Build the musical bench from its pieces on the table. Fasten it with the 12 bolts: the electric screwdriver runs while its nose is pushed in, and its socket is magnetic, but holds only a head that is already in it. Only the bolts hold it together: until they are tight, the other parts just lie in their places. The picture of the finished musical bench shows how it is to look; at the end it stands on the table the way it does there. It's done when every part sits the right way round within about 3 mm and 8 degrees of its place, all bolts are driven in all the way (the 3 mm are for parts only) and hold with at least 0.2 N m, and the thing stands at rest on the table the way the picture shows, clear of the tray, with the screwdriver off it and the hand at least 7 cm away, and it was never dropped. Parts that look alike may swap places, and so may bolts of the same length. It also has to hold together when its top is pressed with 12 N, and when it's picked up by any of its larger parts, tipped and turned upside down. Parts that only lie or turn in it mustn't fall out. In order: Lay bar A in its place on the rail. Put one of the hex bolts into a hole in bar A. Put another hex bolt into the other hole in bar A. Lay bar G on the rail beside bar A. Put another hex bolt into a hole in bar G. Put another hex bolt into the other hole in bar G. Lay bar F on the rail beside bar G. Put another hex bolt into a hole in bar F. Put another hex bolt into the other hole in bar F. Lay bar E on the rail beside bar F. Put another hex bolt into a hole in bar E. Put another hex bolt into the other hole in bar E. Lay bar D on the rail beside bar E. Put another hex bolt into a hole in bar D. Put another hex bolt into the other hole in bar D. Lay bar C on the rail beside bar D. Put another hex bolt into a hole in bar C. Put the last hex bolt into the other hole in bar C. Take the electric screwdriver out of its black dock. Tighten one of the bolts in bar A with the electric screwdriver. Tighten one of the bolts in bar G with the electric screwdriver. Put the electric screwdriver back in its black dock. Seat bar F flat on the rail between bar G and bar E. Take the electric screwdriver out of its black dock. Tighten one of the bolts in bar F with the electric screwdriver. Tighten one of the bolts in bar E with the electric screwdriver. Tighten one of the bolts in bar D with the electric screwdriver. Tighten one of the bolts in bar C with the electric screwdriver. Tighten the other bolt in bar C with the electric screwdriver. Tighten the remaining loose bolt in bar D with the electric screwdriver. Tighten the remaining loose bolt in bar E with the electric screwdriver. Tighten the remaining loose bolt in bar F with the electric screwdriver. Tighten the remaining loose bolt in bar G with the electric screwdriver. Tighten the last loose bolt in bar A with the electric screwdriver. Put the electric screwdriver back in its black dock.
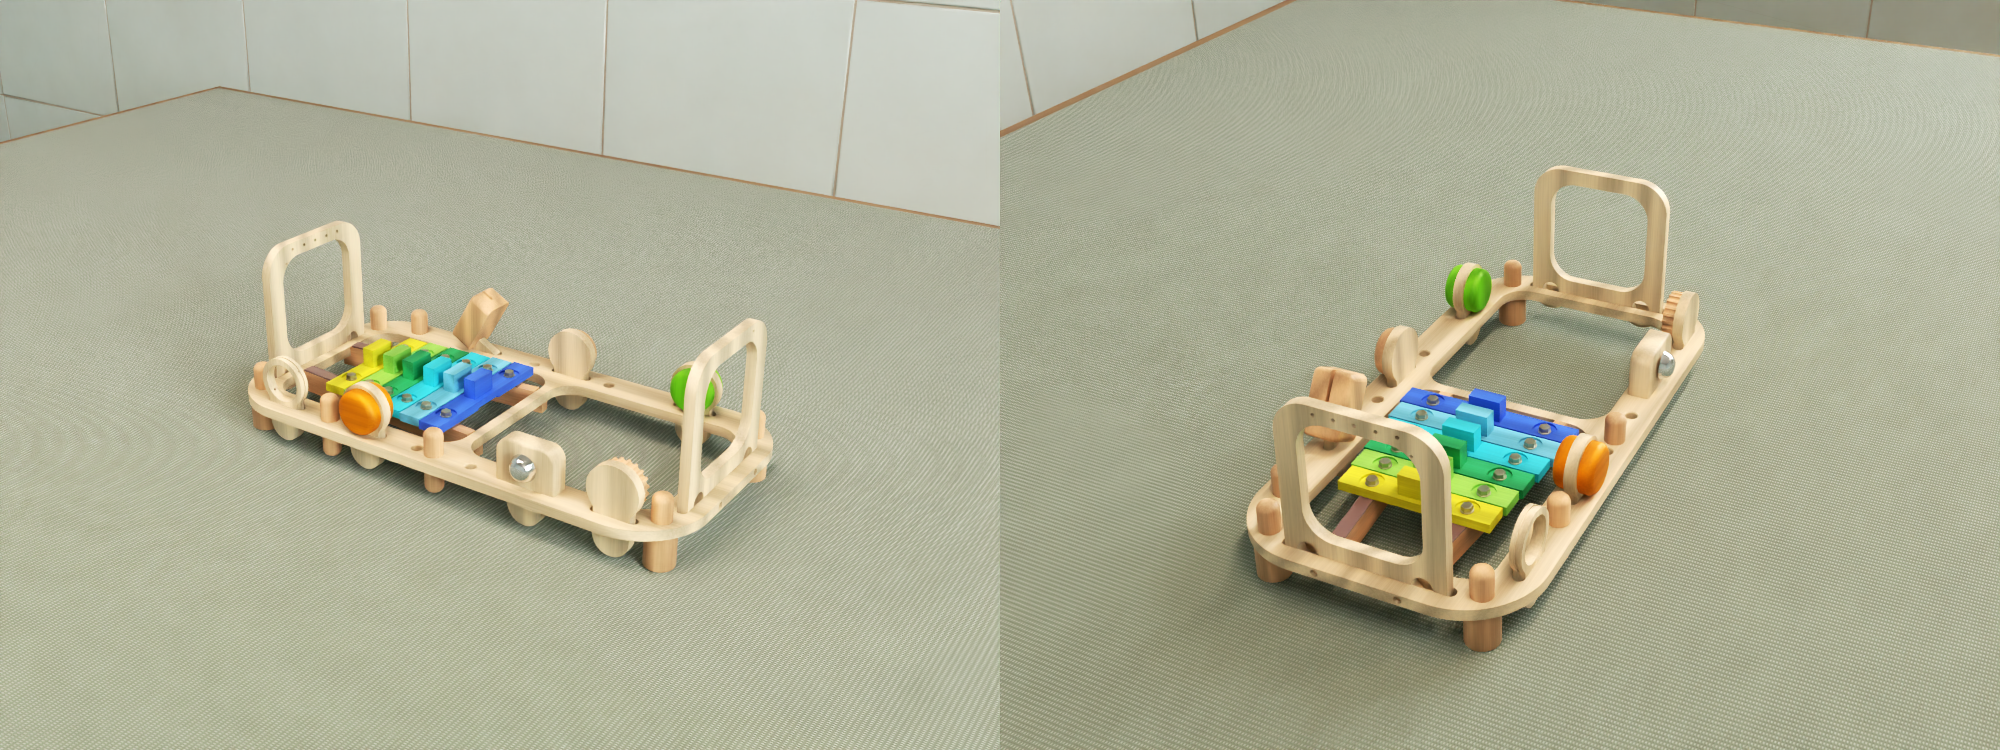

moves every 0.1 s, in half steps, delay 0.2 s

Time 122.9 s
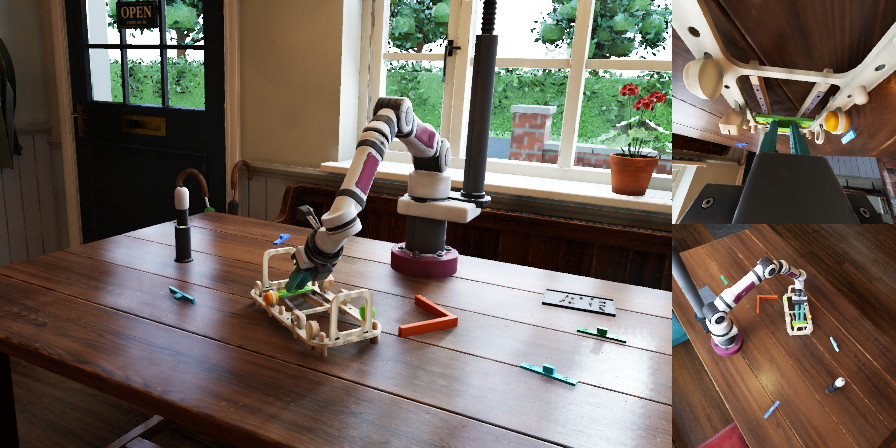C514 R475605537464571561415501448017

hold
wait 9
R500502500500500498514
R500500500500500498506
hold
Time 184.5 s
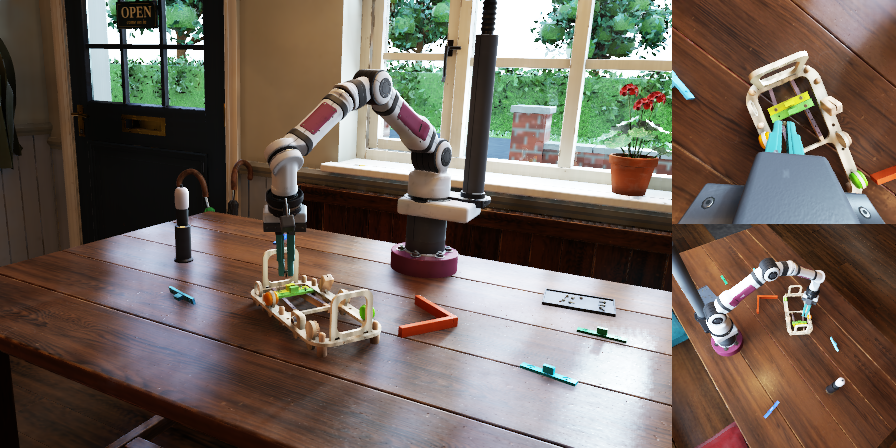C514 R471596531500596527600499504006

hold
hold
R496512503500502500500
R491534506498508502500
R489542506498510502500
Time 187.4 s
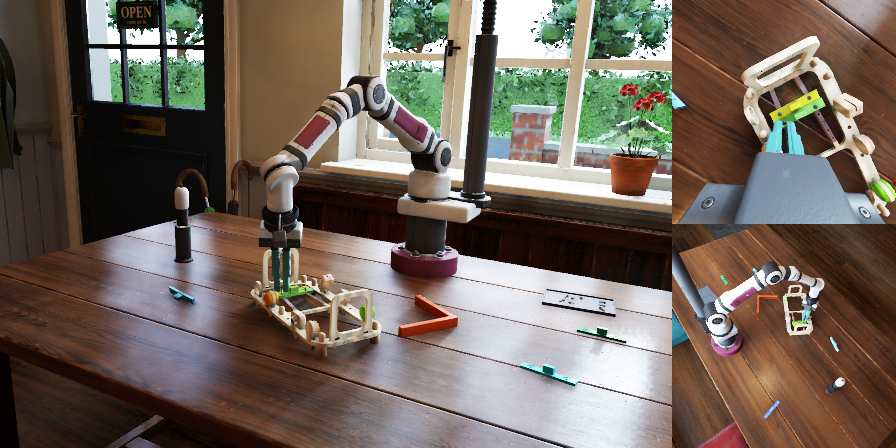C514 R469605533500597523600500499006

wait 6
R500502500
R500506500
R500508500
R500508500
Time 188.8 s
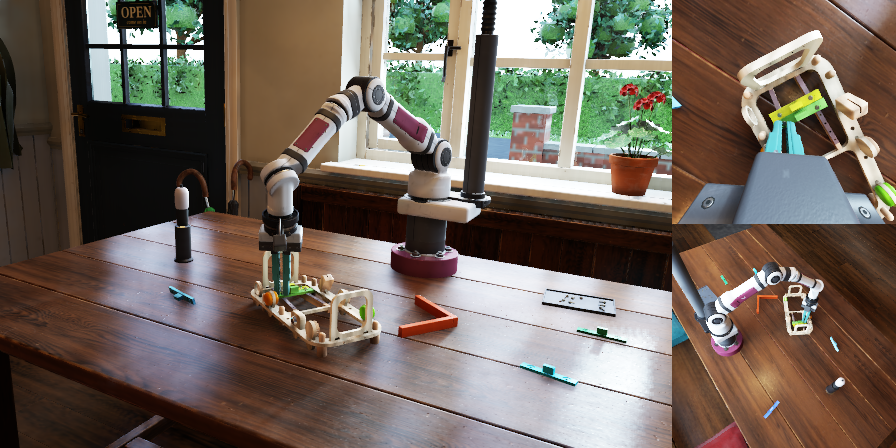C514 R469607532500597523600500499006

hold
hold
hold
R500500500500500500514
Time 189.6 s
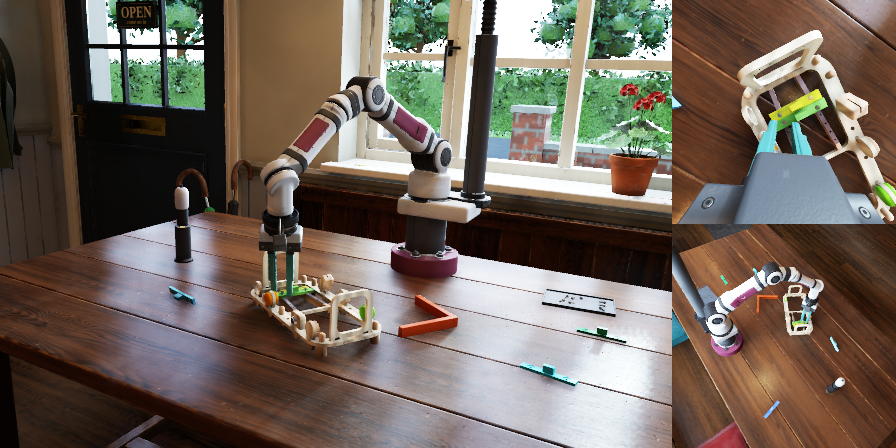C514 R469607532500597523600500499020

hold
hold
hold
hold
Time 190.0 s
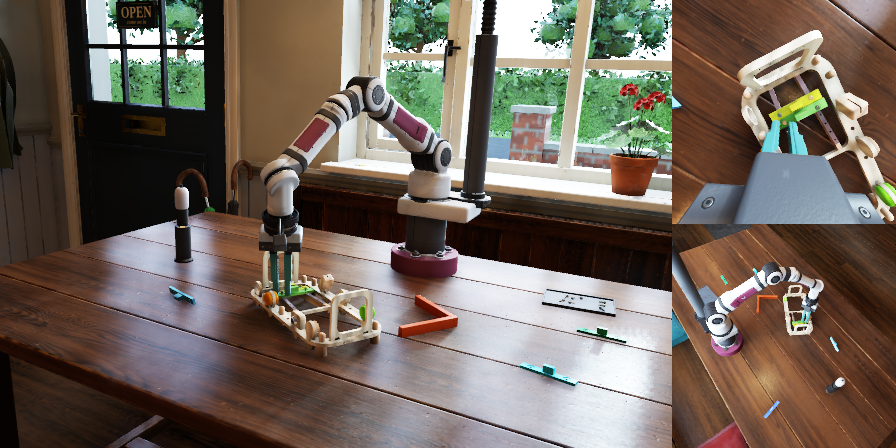C514 R469607532500597523600500499012

hold
hold
hold
hold
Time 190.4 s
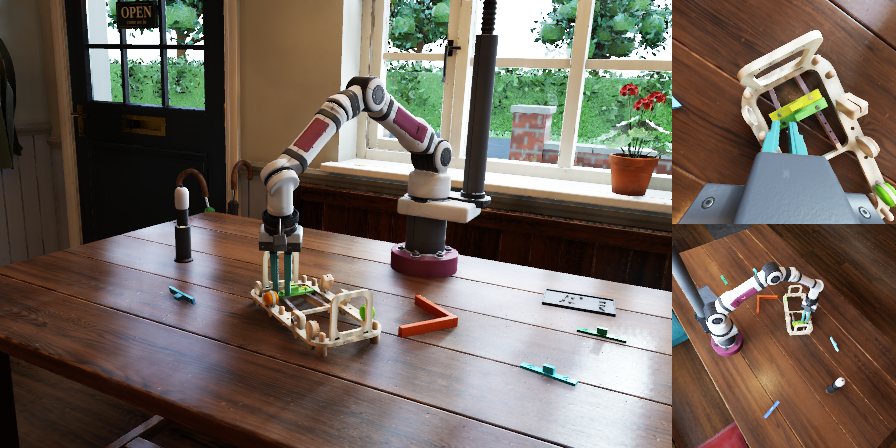C514 R469607532500597523600500499012

hold
hold
hold
hold
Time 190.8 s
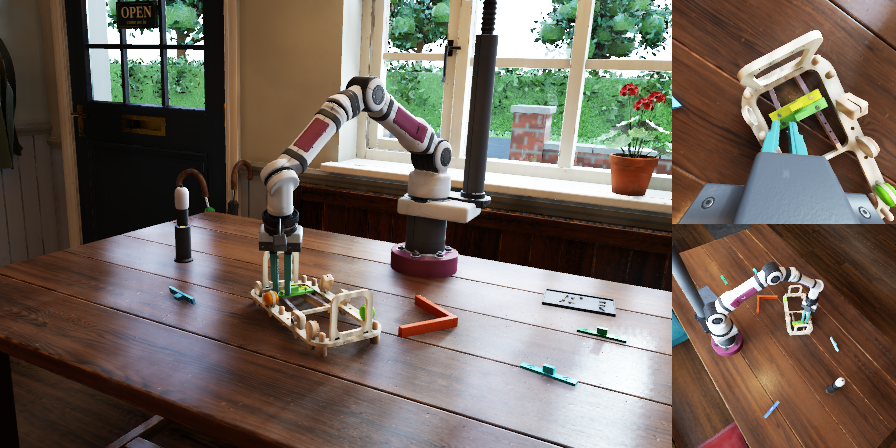C514 R469607532500597523600500499012

hold
hold
hold
hold
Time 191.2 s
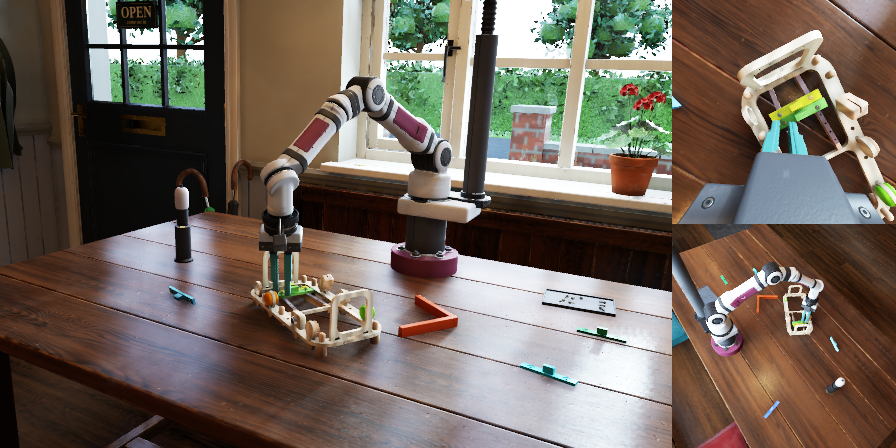C514 R469607532500597523600500499012

hold
hold
hold
hold
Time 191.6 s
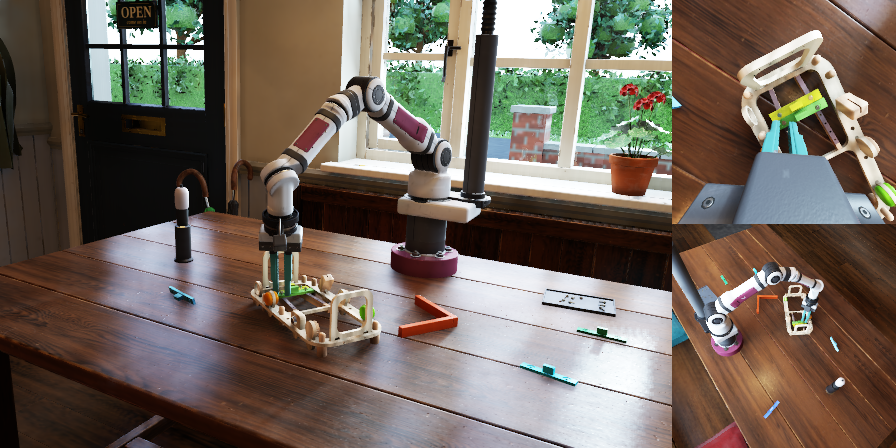C514 R469607532500597523600500499012

hold
hold
hold
hold
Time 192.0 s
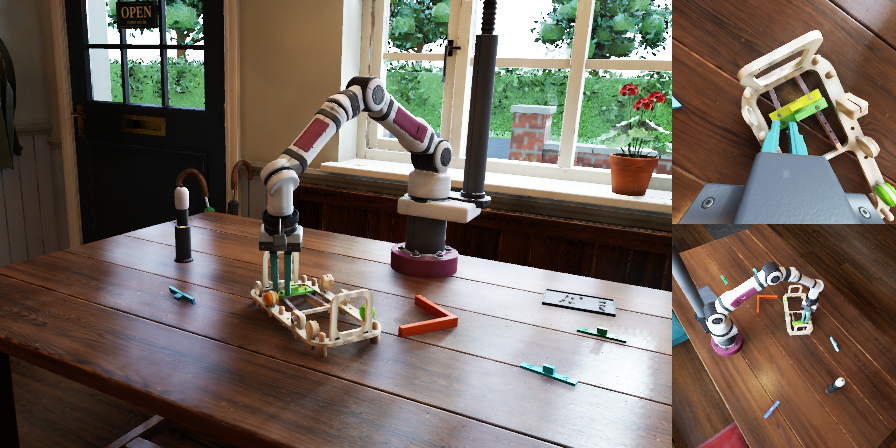C514 R469607532500597523600500499012

hold
hold
hold
hold
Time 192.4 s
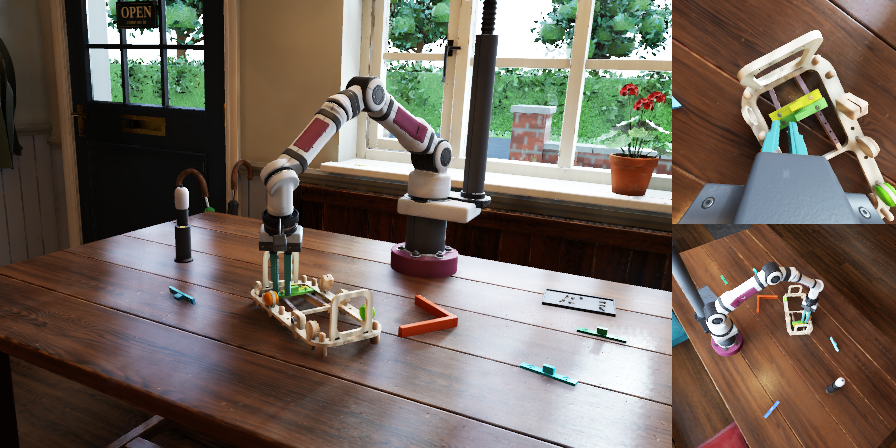C514 R469607532500597523600500499012

hold
hold
hold
hold
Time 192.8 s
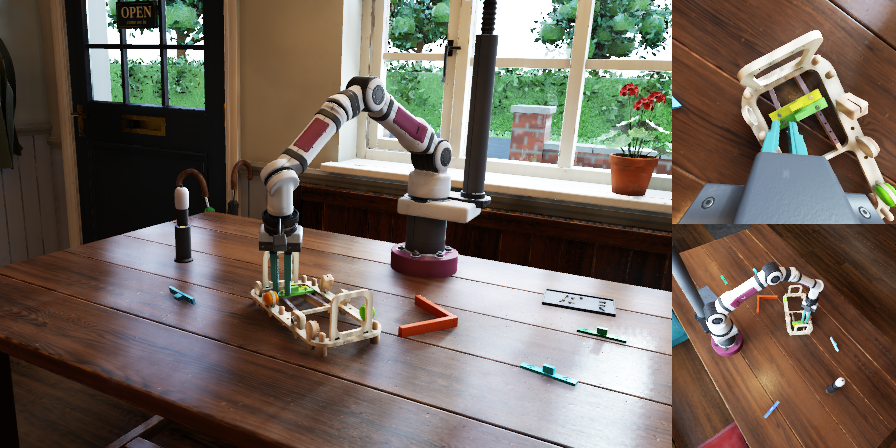C514 R469607532500597523600500499012

hold
hold
hold
hold
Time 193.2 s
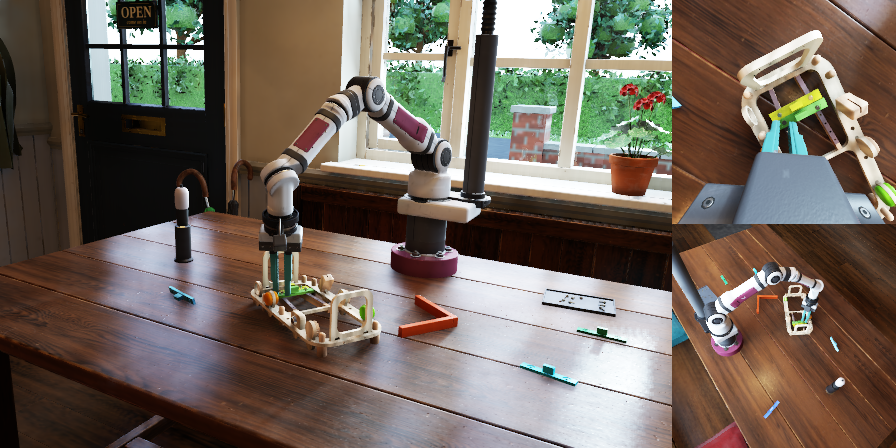C514 R469607532500597523600500499012

hold
hold
hold
hold
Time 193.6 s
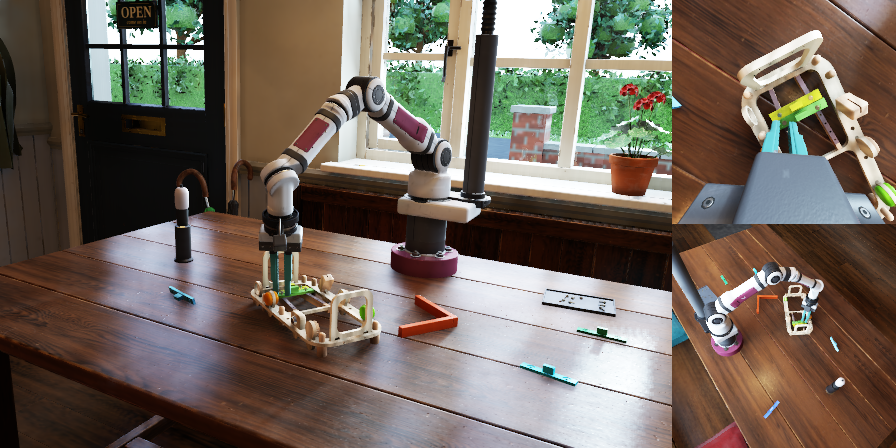C514 R469607532500597523600500499012

hold
hold
hold
hold
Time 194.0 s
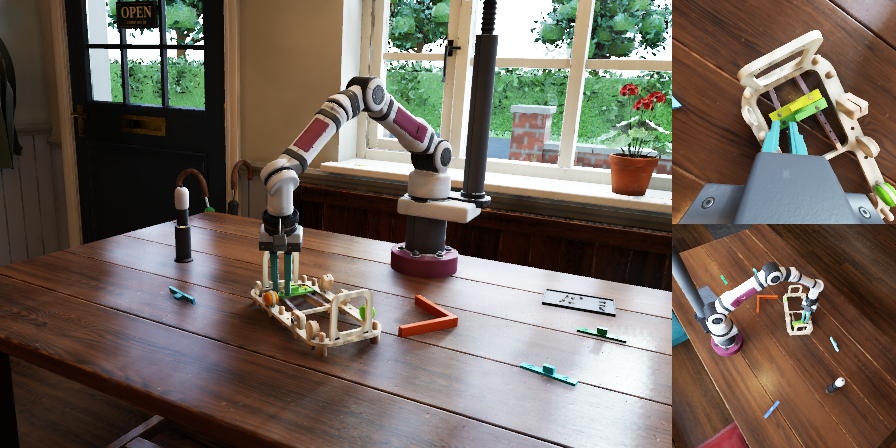C514 R469607532500597523600500499012

R500484500
R500462500498500500534
R510448488498492500500
R527442469500482498500
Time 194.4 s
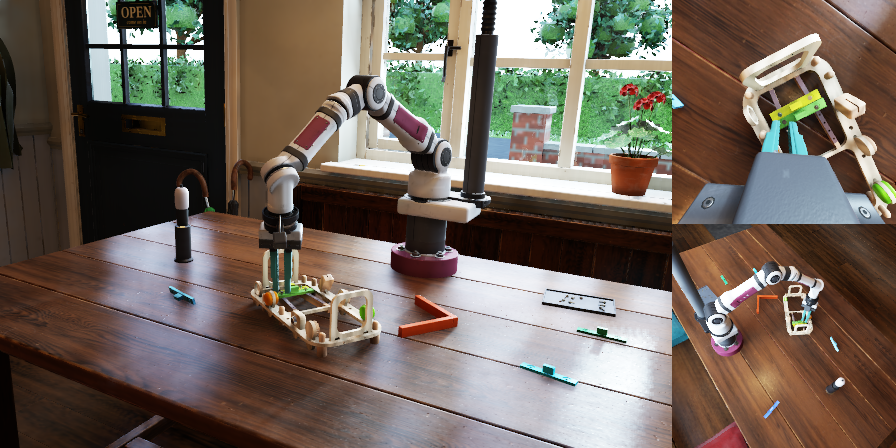C514 R469605532500597523600500499012

R542452453499474496500
R553468447499468494500
R559478446497464494500
R561480448497462494500
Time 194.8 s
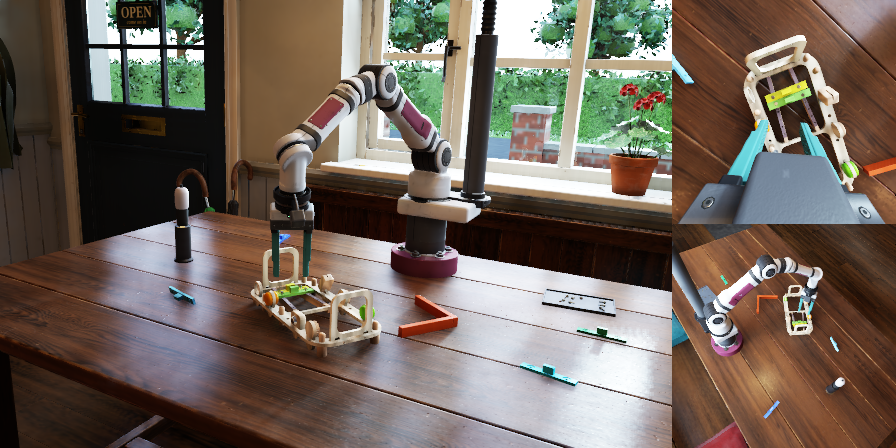C514 R477593524498598521599498517046

R564480451497462494500
R568480453497464494500
R570480452497464494500
R571476454497464494500
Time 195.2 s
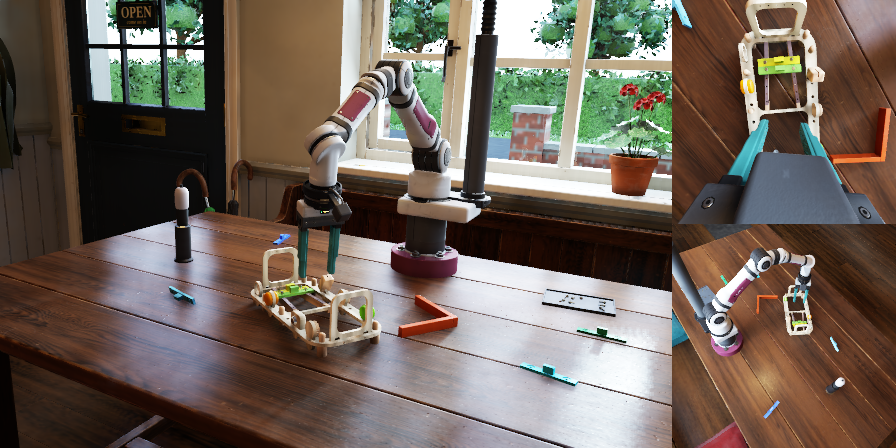C514 R491589513495598518590496543046

R573478458497462494500
R574482462499462494500
R577488463499464494500
R579494465497464494500
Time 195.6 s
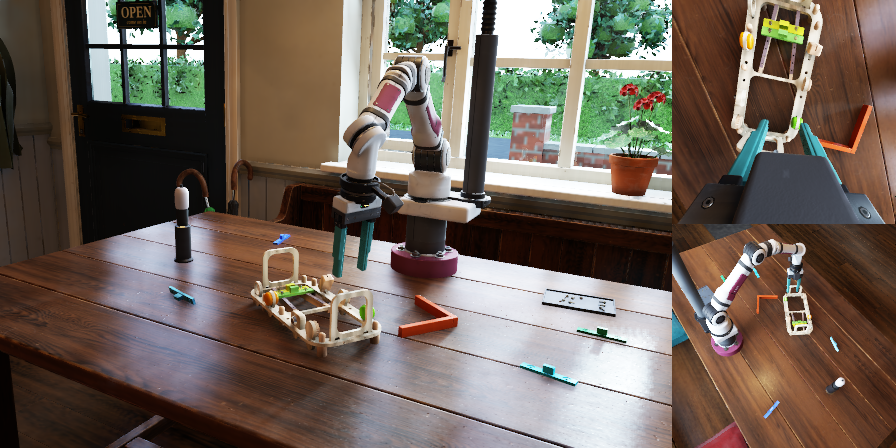C514 R504585505494599516577495564046

R580502469497464494500
R578508473499464494500
R579514477499464494500
R581516479497462494500
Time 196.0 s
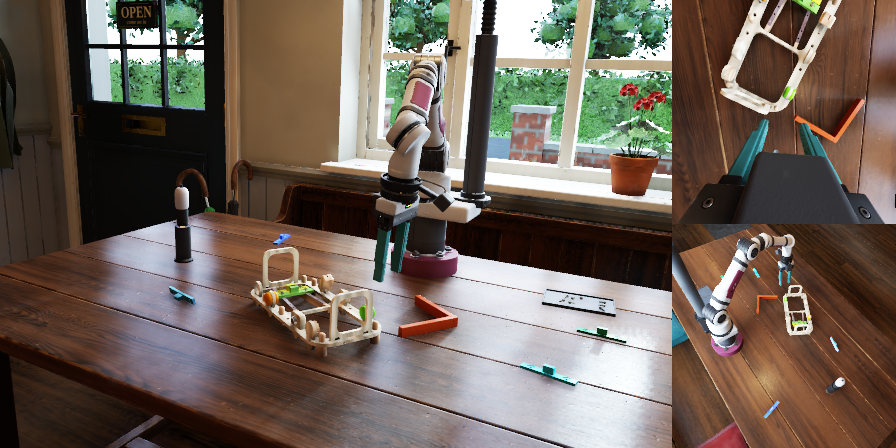C514 R523584498493599513554493584046

R584516482497462494500
R585516484499464494500
R585518488499464494500
R588518492499462494500
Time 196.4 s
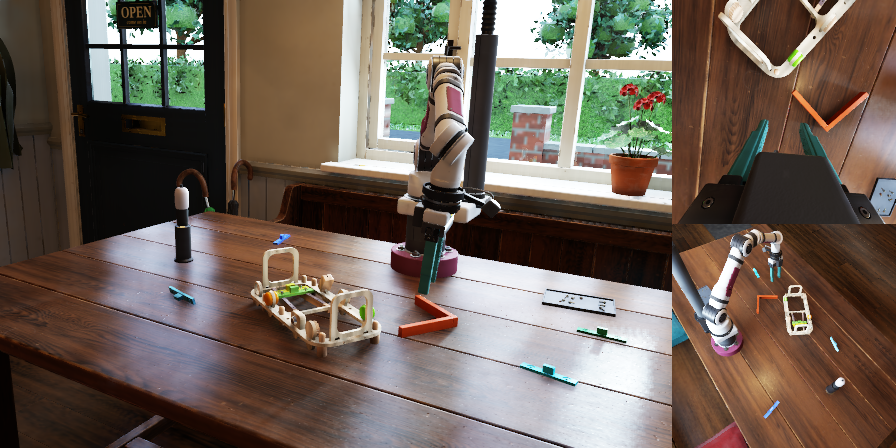C514 R541588494492599510529493595046

R587518498499462494500
R586516500499464494500
R584516503499464494500
R583516507499464494500
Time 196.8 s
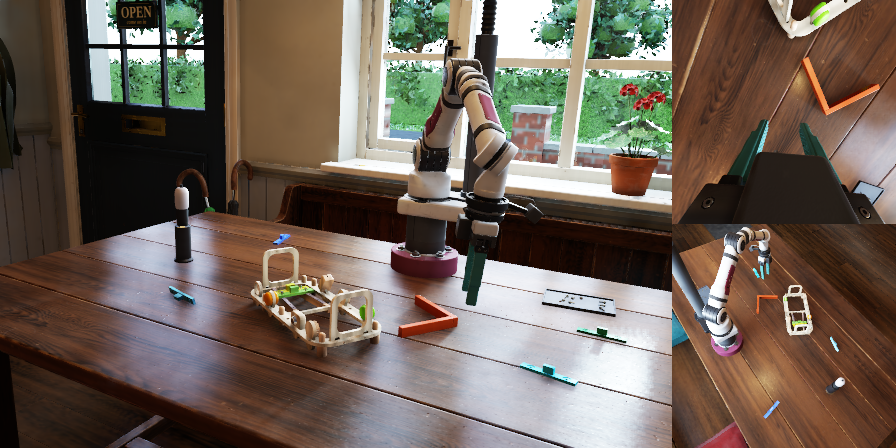C514 R559591493493600507502493600046

R581516509499464496500
R583516511499464496500
R584516515499462494500
R585516521499462494500
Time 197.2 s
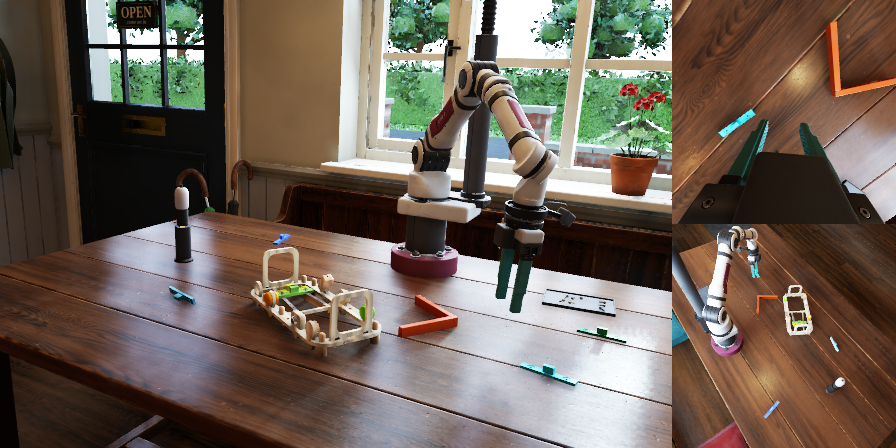C514 R577595494494600505475494597046

R586516523499464494500
R584516523499464494500
R582516525499462494500
R580516528499462496500
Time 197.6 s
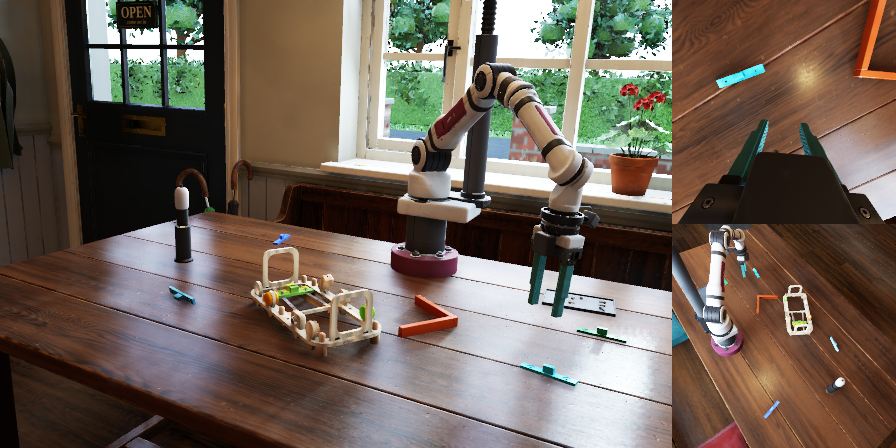C514 R595598499496600502449496586046

R577518532499464496500
R576518537499464494500
R574518539499464494500
R573516541499464496500
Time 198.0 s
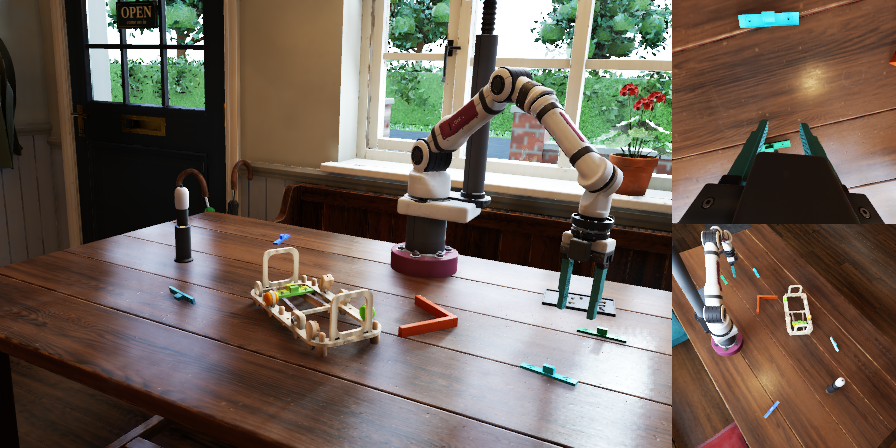C514 R612602506498600500428498569046

R555520532501474496500
R532528520502484498500
R514522510500492498500
R505510503
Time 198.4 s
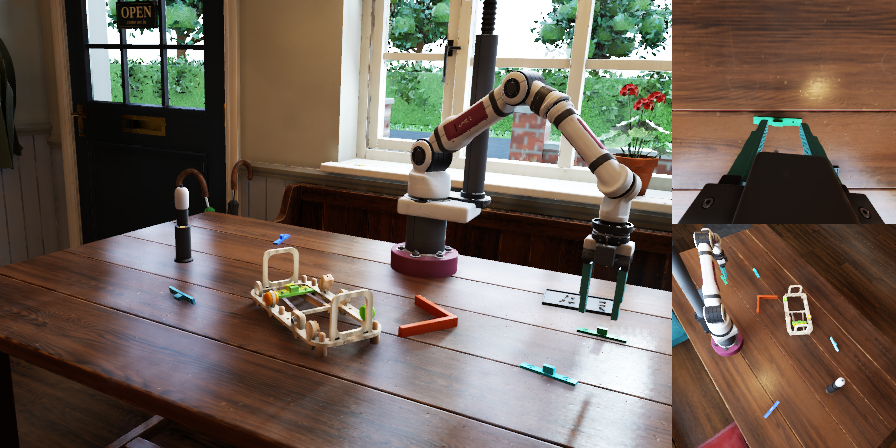C514 R623606512499600500416499554046

hold
hold
R500500500
hold
hold
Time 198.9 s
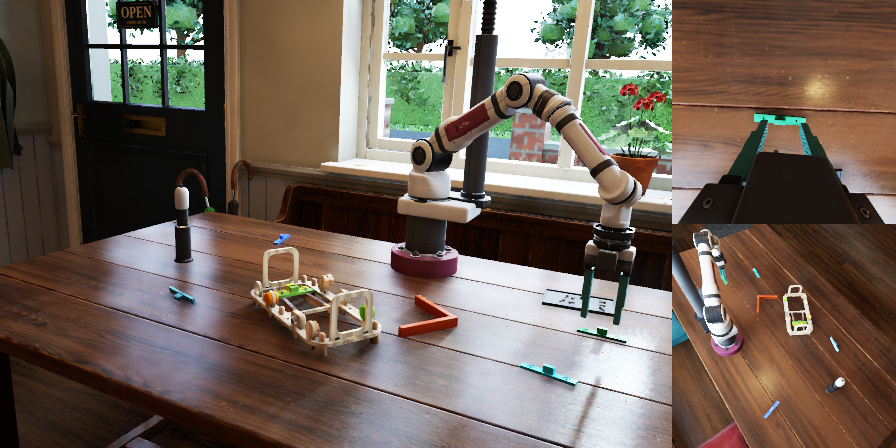C514 R624608513500600500415500553046

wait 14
R502502500500500500484
R506510499
R510518498
R508520499
R504520499
R502518500
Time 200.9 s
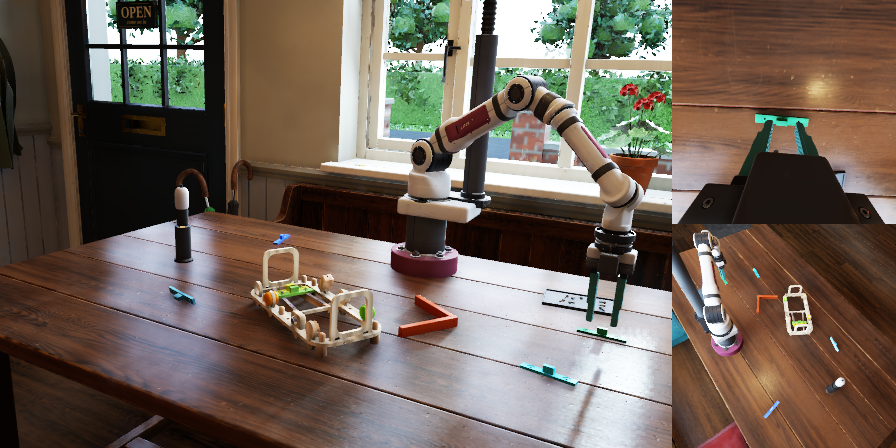C514 R625610513500600500415500552030

R502516500500500500482
hold
hold
R500504500
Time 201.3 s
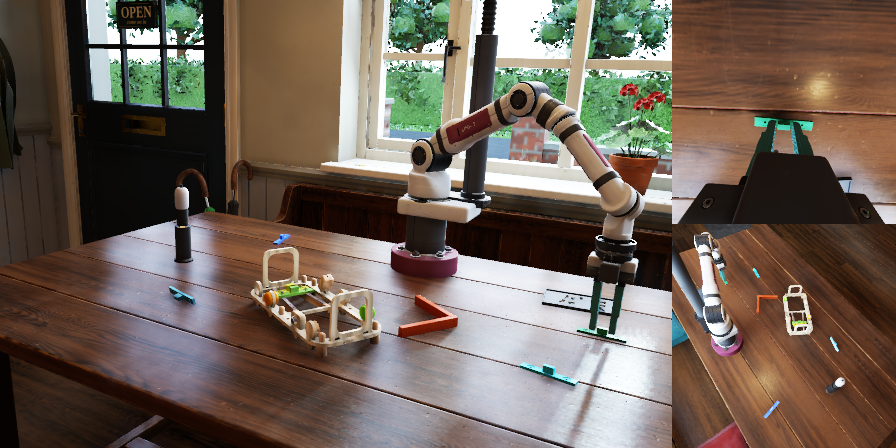C514 R626614513500600500415500553017

hold
R500504500500500500490
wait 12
R500502500
R500486498
R497464496
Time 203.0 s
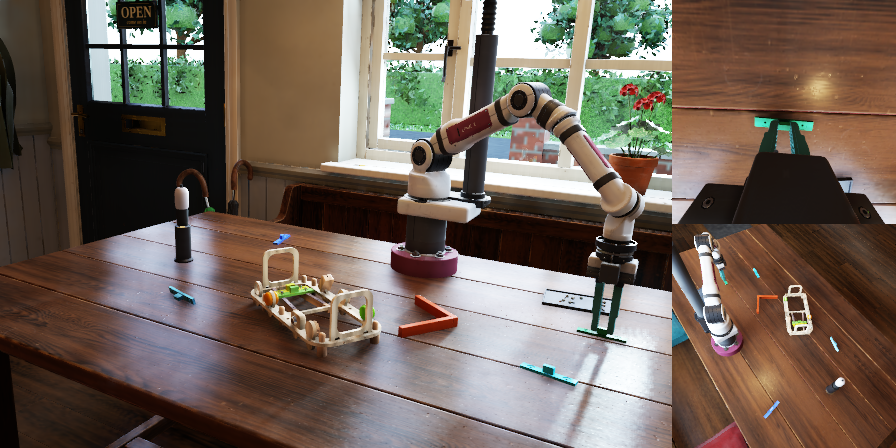C514 R626614513500600500415500553017

R475452484500510500500
R443454466500522500500
R419464456502532500500
R408474456500536502500
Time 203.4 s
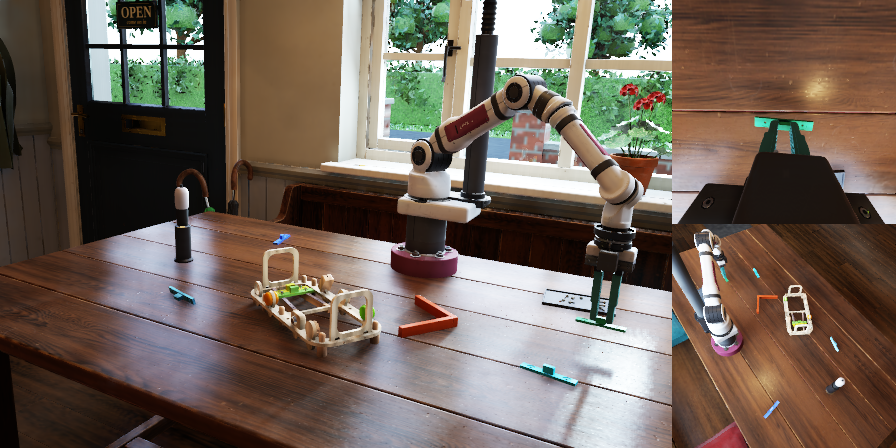C514 R620605509501600500419501559017

R403478459500536502500
R401478462500536502500
R398478466498536502500
R395480473498538502500
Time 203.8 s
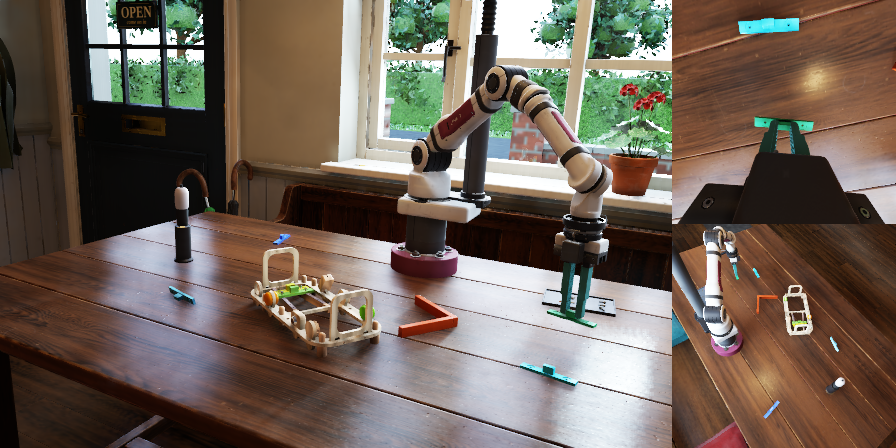C514 R600600500501600500437500578017

R394478477500538502500
R395476481500538502500
R394474487500538502500
R393474492500538502500
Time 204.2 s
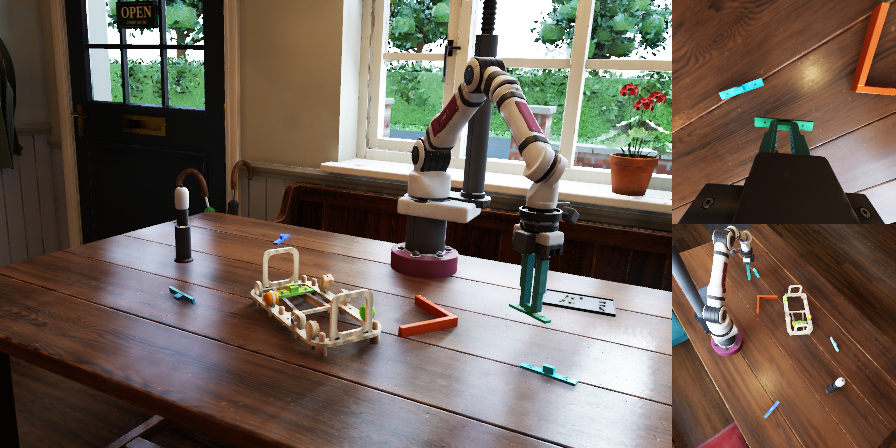C514 R581596496501600500457500590017

R392476498500538502500
R393480504501538504500
R394480510501538504500
R397480513500538502500
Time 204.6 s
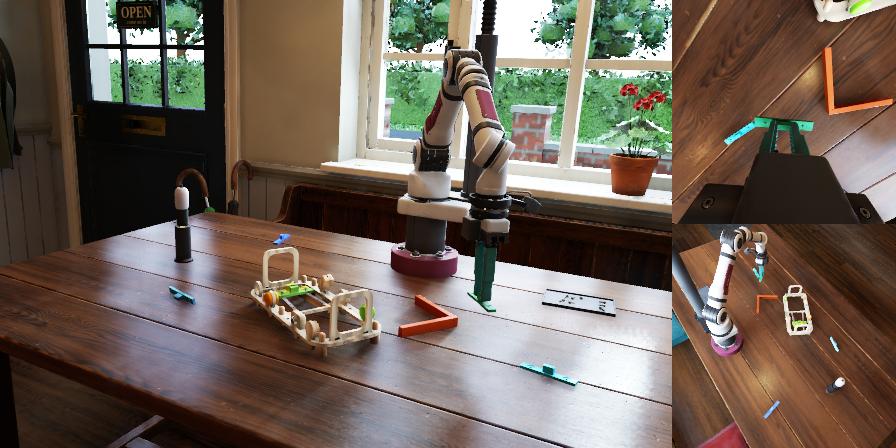C514 R555590494501600500487501599017

R398480519500538502500
R399480523502538502500
R400480529502538502500
R402482531500538502500
